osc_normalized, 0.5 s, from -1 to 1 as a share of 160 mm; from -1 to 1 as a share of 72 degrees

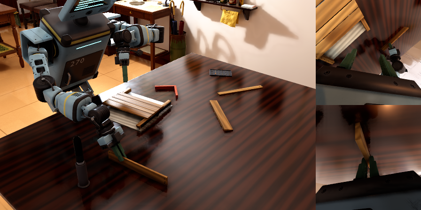R 775 -325 41, 53 7 -85, -15 99 -1, 8. L 531 -65 239, 38 -32 -87, 66 -55 50, 63. Base. Camera 1610 -1023 920, -58 64 -50, 74 67 0

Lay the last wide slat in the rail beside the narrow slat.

[0.001, 0.000, 0.031, 0.000, 0.000, 0.000, 0.91, 0.000, 0.000, 0.000, 0.000, 0.000, 0.000, -0.15, 0.000, 0.000, 0.000]
